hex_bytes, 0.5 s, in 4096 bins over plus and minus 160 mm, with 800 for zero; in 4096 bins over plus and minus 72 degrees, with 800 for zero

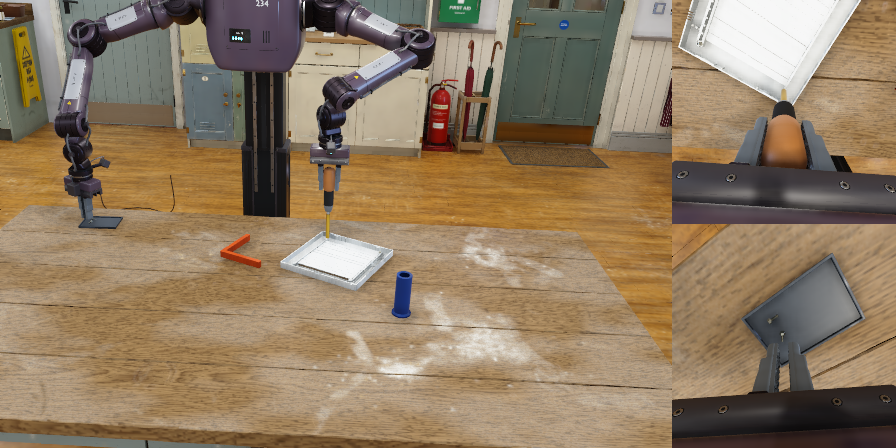R -739 826 1789, 0 100 1, 88 1 -48, 9. L 5 678 1723, 0 100 0, -100 0 6, 35. Base. Camera 862, 2 42 91, 100 -4 0

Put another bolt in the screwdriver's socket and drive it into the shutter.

7FD803801800800800EA784977079F79C7C1800C64800800800
